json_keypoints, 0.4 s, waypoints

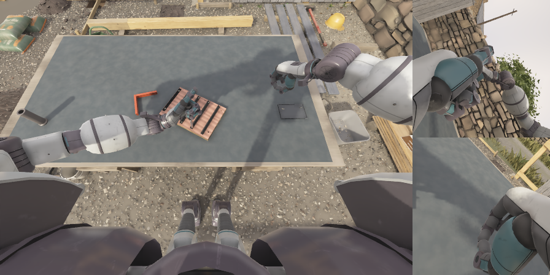R 602 -327 173, 0 0 -100, 91 42 0, 0, tips 25 50 133, 29 64 134, 9 56 79. L 430 14 220, -49 -81 31, -87 49 -8, 0, tips 84 -118 98, 32 -44 81, 7 -42 72. Base. Head 0 68. Camera 129 0 725, 38 0 -93, 0 -100 0
{"right": {"points": [602.1, -326.9, 293.0, 593.1, -331.6, 173.0, 611.2, -323.1, 173.0], "thumb": [24.6, 50.1, 132.7], "index": [28.5, 64.0, 134.0], "middle": [8.9, 55.7, 78.5]}, "left": {"points": [488.9, 111.9, 181.9, 421.8, 19.1, 218.9, 439.1, 9.3, 220.4], "thumb": [84.4, -117.8, 97.8], "index": [31.7, -44.3, 81.4], "middle": [6.7, -41.7, 72.1]}, "base": [0.0, 0.0, 0.000], "head": [0.002, 1.185]}

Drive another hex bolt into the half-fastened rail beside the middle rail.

{"right": {"points": [602.5, -326.9, 292.9, 593.5, -331.5, 173.0, 611.6, -323.0, 172.9], "thumb": [25.6, 53.4, 130.7], "index": [28.3, 62.5, 133.7]}, "left": {"points": [489.0, 111.7, 178.3, 421.8, 19.1, 216.0, 439.1, 9.3, 217.5], "thumb": [83.4, -118.1, 98.2], "index": [31.6, -46.5, 77.4], "middle": [7.1, -45.7, 69.7]}, "base": [0.0, 0.2, 0.000]}
